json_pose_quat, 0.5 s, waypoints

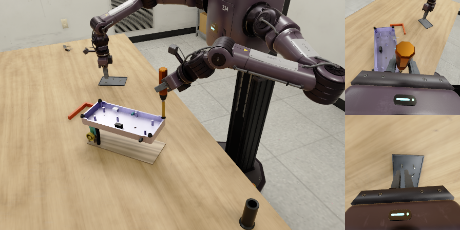R 545 -449 47, 0 0 -100, -33 -94 0, 10. L 451 145 280, 38 -67 -64, -87 -49 -1, 29. Base. Camera 757 924 782, -33 -73 -60, -91 41 0
{"right": {"position": [0.545, -0.449, 0.047], "rotation": [0.001, 0.986, -0.169, 0.001], "gripper": 0.010}, "left": {"position": [0.451, 0.145, 0.280], "rotation": [0.212, 0.781, -0.459, 0.367], "gripper": 0.029}, "base": [0.000, 0.000, 0.000]}

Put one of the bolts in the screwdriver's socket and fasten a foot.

{"right": {"position": [0.545, -0.449, 0.041], "rotation": [0.000, 0.988, -0.152, 0.000], "gripper": 0.013}, "left": {"position": [0.451, 0.145, 0.282], "rotation": [0.213, 0.781, -0.459, 0.366], "gripper": 0.020}}
